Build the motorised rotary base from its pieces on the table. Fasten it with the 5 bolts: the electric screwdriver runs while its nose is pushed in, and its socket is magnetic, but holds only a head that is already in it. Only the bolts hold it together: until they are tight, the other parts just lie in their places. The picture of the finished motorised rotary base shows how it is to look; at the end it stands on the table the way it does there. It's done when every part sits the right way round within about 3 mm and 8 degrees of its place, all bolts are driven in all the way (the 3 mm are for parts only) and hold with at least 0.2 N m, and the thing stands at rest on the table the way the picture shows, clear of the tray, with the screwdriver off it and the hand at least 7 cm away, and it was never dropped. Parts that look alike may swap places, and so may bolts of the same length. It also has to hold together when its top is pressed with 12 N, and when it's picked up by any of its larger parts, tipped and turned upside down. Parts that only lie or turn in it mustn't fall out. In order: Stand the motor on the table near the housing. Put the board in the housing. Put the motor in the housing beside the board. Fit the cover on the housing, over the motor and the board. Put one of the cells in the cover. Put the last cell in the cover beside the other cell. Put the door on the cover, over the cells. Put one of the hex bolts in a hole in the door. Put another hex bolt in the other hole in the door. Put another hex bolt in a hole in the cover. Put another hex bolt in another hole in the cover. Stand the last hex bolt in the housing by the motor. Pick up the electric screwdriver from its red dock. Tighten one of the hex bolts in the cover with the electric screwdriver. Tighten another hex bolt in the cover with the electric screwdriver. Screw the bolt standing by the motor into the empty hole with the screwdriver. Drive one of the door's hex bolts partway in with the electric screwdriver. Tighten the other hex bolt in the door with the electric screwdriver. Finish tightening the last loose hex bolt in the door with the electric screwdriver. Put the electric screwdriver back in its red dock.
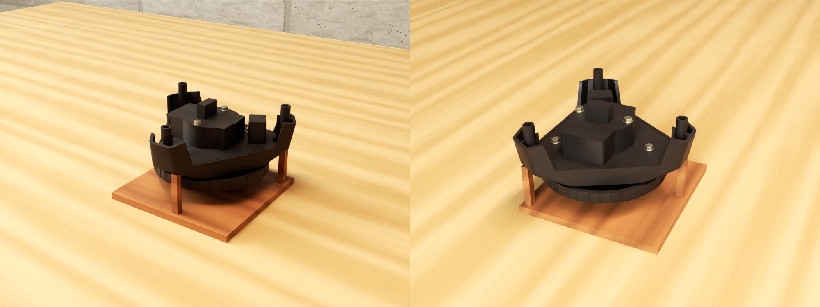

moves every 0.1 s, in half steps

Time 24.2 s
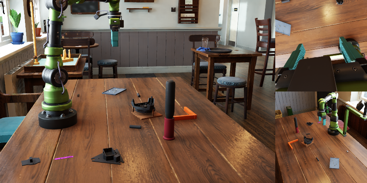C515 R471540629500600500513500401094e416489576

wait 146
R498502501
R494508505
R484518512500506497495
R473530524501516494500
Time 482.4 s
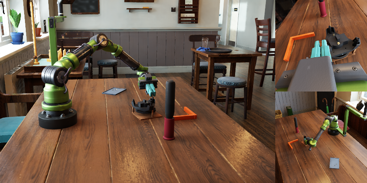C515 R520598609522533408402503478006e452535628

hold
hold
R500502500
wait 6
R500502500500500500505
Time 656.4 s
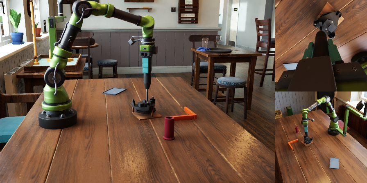C515 R512569607500600500467500406036e442496578

hold
hold
hold
hold
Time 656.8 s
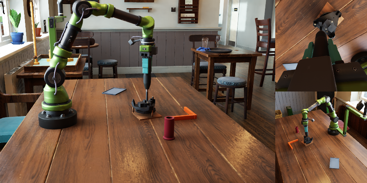C515 R512570607500600500467500406036e442496578

R500500500
R500504500
R500510500
R500510500
R500508500
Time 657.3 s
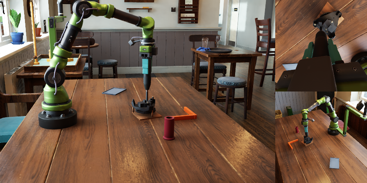C515 R512570607500600500467500406036e442496578

R500508500
R500510500
hold
hold
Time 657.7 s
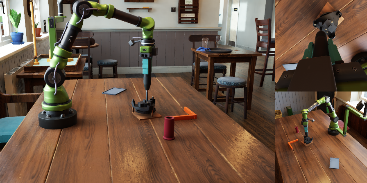C515 R512571607500600500467500406036e443496578

R499510498
hold
hold
R500510500
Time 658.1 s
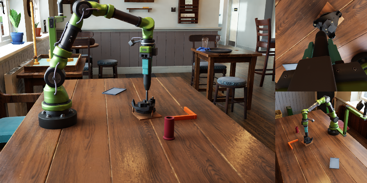C515 R512571607500600500467500406036e442496578

hold
hold
hold
R499510498
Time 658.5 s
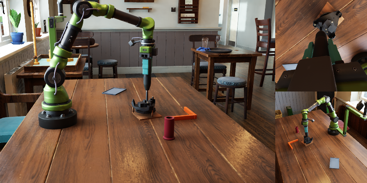C515 R512571607500600500467500406036e443496578

hold
R500510500
R500510500
hold
